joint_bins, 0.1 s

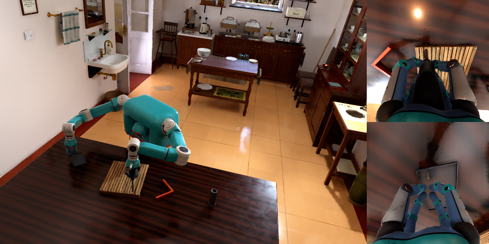R joints 63 42 -43 82 68 -103 -67, 545 -246 810, 0 1 -100, -34 94 1, 11, tips 0 -12 123, 12 0 123, 0 12 123, -12 0 123. L joints 66 75 -43 106 -88 102 39, 459 355 936, 6 0 -100, 99 -11 5, 22, tips 0 18 122, 20 0 122, 0 -17 122, -15 0 122. Torso joints 342. Base. Camera 1261 1415 2069, -66 -57 -49, -69 72 8

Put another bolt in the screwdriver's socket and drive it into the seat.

128 128 128 128 128 128 128 23 128 128 128 128 128 128 128 128 128 128 128 128 128 128 128 128 128 128 128 14 128 128 128 128 128 128 128 128 128 128 128 128 128 128 128 128
